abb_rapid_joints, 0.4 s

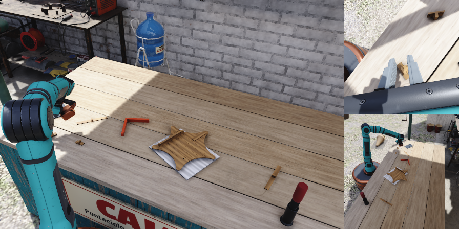R joints -36 4 112 34 76 65, 455 431 849, -42 37 -83, 67 75 -1, 22. Base. Camera -267 -566 1732, 73 32 -61, 41 -91 2
MoveAbsJ [-35.6,3.7,111.7,34.0,75.9,65.3], vmax, fine, tool0;
g_MoveTo 21.7;
Set_base [0.0,0.0,0.0];

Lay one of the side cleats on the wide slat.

MoveAbsJ [-41.5,10.4,108.3,41.6,68.7,70.0], vmax, fine, tool0;
